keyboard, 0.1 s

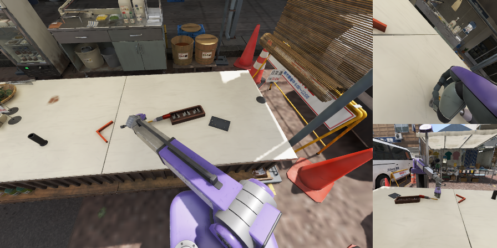R -335 877 637, 7 99 9, -17 -7 98, 0, tips 18 43 103, 20 54 103, 7 33 75, -8 30 67, -17 31 60. Base. Head -5 54. Camera 1653, 0 81 59, 100 0 0

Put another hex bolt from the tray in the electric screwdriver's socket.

> d1 f6 w1
